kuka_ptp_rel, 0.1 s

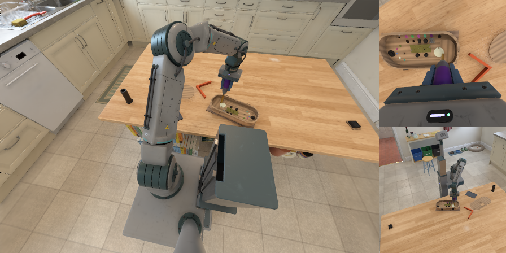R joints 88 42 -41 82 28 67 -25, -172 -532 155, 0 0 -100, 95 -30 -1, 34. Torso joints 431. Base. Head -80 58. Camera -65 82 667, 9 -52 -85, -99 -17 0

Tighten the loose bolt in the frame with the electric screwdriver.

PTP_REL {A1 0.01, A2 0.08, A3 0.04, A4 0.05, A5 0.04, A6 -0.11, A7 -0.02}
GRIP(24.3)
